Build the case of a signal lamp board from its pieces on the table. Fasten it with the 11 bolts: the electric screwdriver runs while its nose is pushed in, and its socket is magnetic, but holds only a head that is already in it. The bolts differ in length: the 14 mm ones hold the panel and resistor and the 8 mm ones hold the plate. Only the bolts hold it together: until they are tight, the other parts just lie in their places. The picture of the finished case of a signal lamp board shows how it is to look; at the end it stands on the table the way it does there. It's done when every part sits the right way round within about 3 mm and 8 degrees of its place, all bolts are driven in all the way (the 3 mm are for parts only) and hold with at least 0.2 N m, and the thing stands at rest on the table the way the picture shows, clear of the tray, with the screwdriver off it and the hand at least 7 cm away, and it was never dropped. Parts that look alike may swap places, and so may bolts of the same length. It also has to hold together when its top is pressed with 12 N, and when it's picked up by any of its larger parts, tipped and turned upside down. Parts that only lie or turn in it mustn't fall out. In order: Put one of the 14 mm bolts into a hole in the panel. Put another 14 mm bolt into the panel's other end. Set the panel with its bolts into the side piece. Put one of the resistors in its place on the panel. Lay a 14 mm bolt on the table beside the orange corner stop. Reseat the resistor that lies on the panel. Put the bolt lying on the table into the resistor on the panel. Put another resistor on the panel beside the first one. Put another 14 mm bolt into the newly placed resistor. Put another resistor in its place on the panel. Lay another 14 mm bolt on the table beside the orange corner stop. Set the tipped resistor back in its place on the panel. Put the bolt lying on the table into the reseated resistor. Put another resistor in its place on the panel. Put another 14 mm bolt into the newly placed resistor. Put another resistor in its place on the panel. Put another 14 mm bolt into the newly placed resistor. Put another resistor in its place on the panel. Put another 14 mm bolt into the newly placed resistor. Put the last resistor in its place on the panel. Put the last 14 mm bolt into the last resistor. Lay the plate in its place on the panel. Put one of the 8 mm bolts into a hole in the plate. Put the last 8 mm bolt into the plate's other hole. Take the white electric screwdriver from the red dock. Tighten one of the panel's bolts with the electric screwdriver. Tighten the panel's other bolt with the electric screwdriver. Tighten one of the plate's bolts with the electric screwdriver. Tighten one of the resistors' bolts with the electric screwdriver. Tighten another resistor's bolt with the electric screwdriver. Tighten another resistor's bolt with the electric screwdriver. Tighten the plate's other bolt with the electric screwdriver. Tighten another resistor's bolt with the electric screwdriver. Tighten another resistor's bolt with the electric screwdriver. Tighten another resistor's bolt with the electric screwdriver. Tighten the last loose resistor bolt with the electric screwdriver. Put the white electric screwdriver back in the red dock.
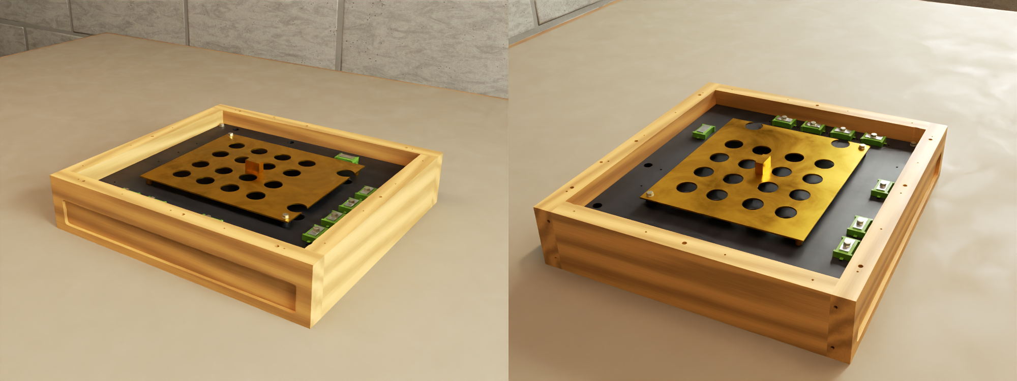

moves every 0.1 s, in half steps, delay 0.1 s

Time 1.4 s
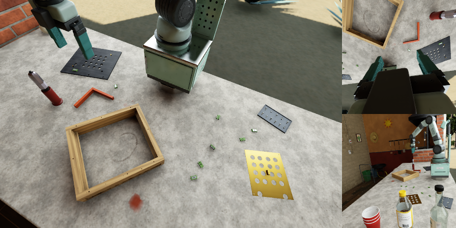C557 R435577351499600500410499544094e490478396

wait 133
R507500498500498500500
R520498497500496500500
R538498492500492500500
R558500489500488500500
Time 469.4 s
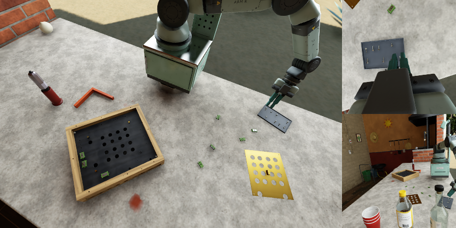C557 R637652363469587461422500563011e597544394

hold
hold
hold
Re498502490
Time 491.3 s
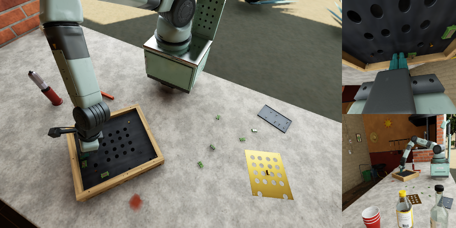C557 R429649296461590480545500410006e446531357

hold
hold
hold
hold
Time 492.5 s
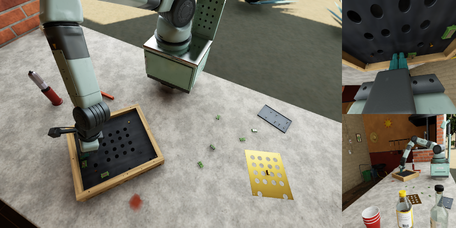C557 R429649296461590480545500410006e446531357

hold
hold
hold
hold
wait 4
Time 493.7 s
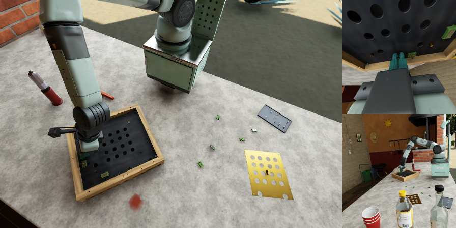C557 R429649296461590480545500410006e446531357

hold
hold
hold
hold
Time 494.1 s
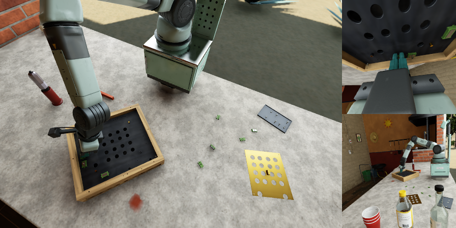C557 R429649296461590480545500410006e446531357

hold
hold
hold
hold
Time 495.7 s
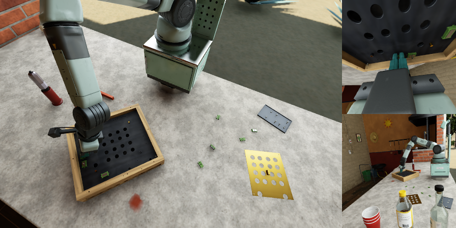C557 R429649296461590480545500410006e446531357

hold
R501494501
R504484501
R511470503499504499500e503478511
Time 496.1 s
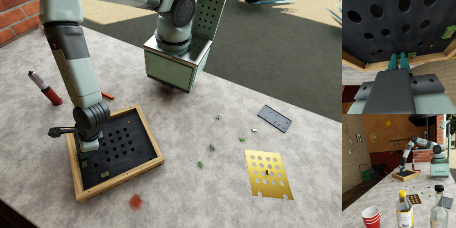C557 R429648296461590480545500410012e446531357

R520456502497510497500
R537456502491522492500
R561464498481538485505
R572478497478552482500
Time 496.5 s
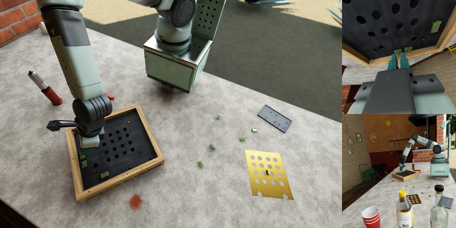C557 R434640297462590480536495407012e448524359

R579486496478556479500e514490494
R578490494480556481506
R579492496480558481500
R579496496481556479500
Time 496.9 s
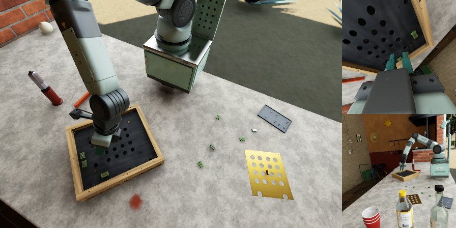C557 R450636296467592480495477403020e452521358

R579498496481558479500e515502484
R581500497483560480505
R579502499486558480500
R581502497487558482500
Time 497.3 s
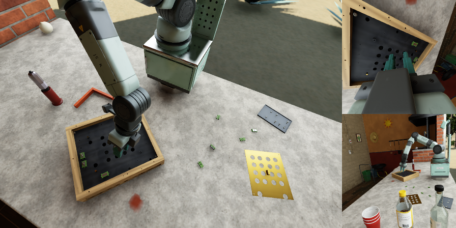C557 R468635295472594480450468419025e456520354

R579502496487560482500e522510474
R579504496487560482504
R579504499488560483500
R581506497488560483500
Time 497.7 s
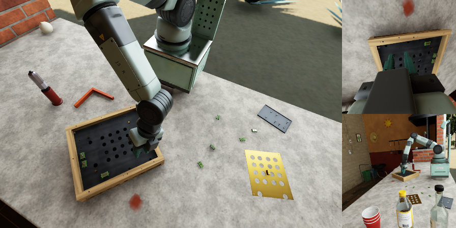C557 R485636294477596482417471453029e461522348

R579508496490560485500e532516470
R581510497490562485504
R579510499491562486500
R578512500493560487500
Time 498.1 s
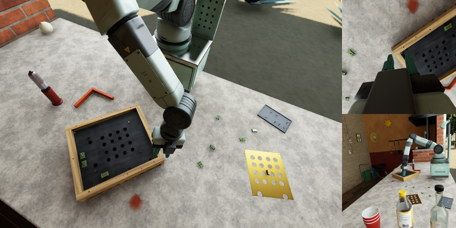C557 R503637293480597484402480498033e469525341

R578514497493560487500e540522470
R581516497493562487500
R579518496493562490500
R579524496493562490504
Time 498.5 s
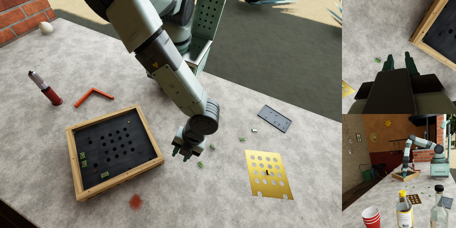C557 R520640293483598488411490544033e480529334

R581532497493564490500e556538468
R574540499494558492500
R562546499496550493497
R545544496496536496500
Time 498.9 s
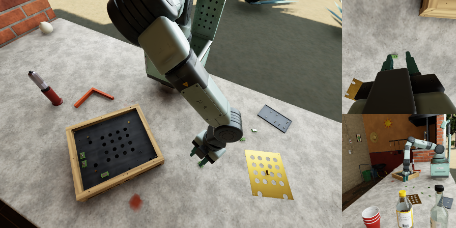C557 R537647292485598491439498579037e492537327

R527536498499520499500
R511524500499508499500
R504512499499504499500
R501504499
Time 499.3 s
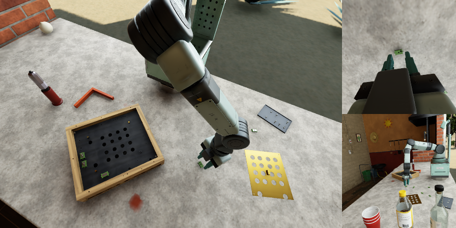C557 R544655292485599492455500589034e499543324

hold
hold
hold
R500500500
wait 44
R501504501
R501508501500498500500
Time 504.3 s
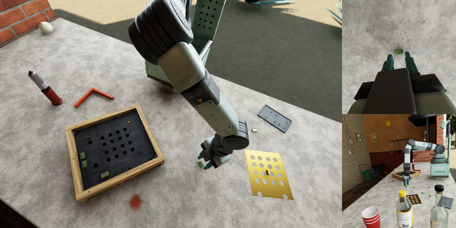C557 R544656292485599492456501590034e499543324

R501510501
R500510503500498500500
R499510501500498500500
R500508500
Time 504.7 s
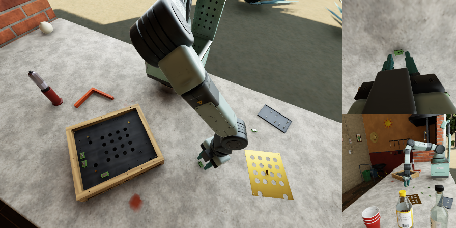C557 R545658292485599492454501589034e500544324

R500506500
R500506500500498500500
R500506500
R500506500
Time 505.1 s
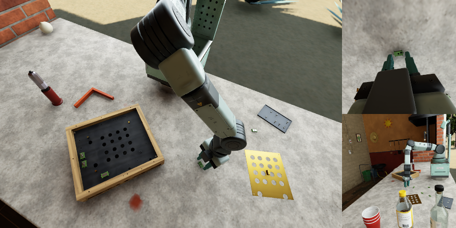C557 R545659292485599492453501588034e500546324

R500506500e496510499
R500506500
R500504500
R500504500
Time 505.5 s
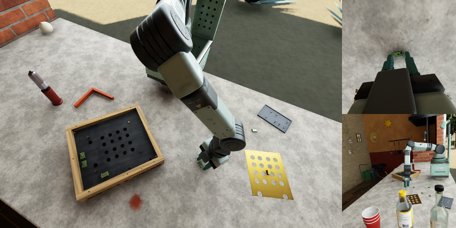C557 R545661292485599492453501588034e500547323

R500504500
R500500500
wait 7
R500500500500500500496
hold
hold
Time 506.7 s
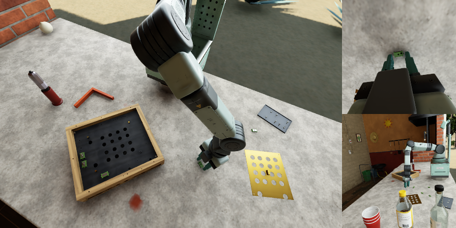C557 R545661292485599492453501588034e500547323

R500500500500500500496
hold
R500500500500500500496
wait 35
R500492500
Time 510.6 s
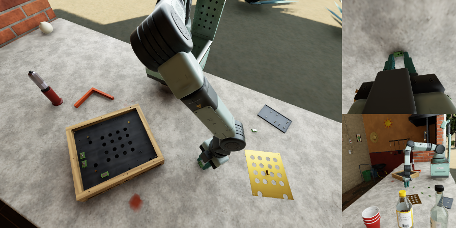C557 R545661292485599492453501588028e500547323

R500478500
R494460503504500499500
R487442507508500497500
R471434516518502487500e431468522
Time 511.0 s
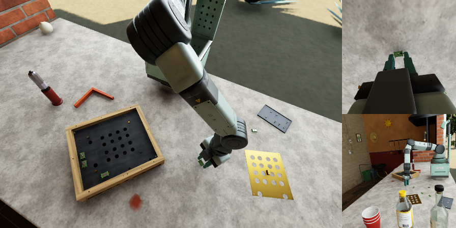C557 R544654293486599493453499588028e498544324

R448436531534504477500
R430446541542504468500
R429458545543502461500e365534545
R424466547542504454500
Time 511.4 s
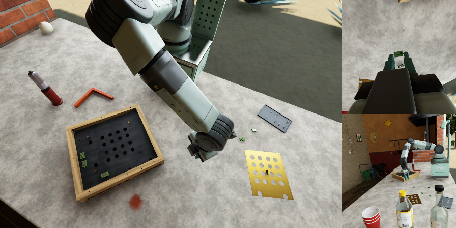C557 R532641299504598517454487588028e479539331

R424474544540506450500
R423480542536506448500e387580563
R426484539532506447500
R426488539529508444500
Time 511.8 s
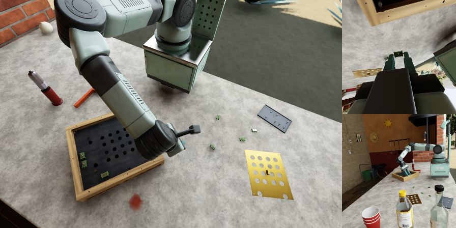C557 R515636309539582541451481585028e451552343

R427490538524508443500e429592571
R426494537520510442500
R427498532516512443500
R428506531512514445500e470594563
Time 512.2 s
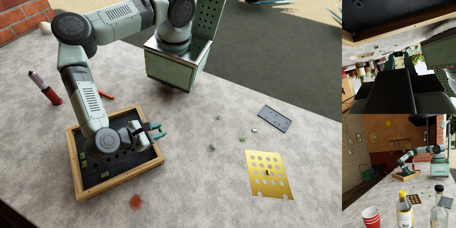C557 R499634317571551548450488586028e435571359

R440514528509512450500
R454520522505510463500
R475522512502506480500
R489516506501502490500e504512499
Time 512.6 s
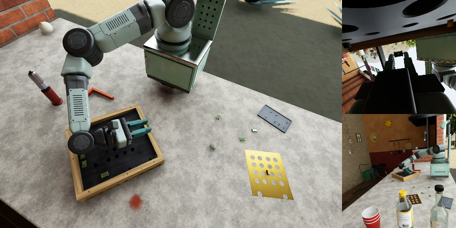C557 R487637322587522543456499590028e431588370

R494508503
hold
R500502500
hold
hold
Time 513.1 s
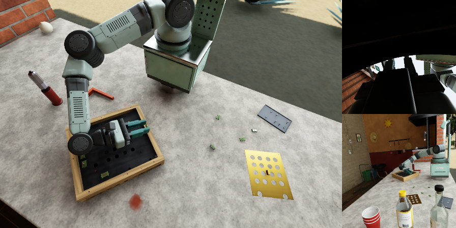C557 R486639323588520543456500590028e431590370

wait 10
R500504500
R500510500
R501510501
R501508501
